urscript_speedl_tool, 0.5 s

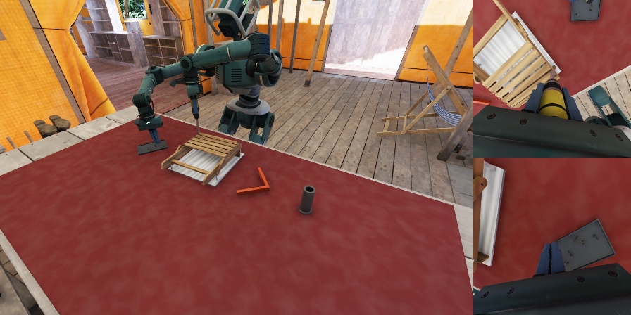R -418 538 931, 13 99 -9, -99 12 -10, 2. L -205 386 959, 0 100 0, -18 0 98, 34. Base. Camera 598, -1 57 82, 100 2 0

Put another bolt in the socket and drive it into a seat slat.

speedl(in_tool([0.045, -0.101, -0.018, 0.53, 0.15, 1.40]), a=5) # right
rq_move(247) # right
speedl(in_tool([-0.001, -0.001, 0.004, 0.00, 0.00, 0.00]), a=5) # left
rq_move(255) # left
set_base([0.000, 0.000, 0.000])
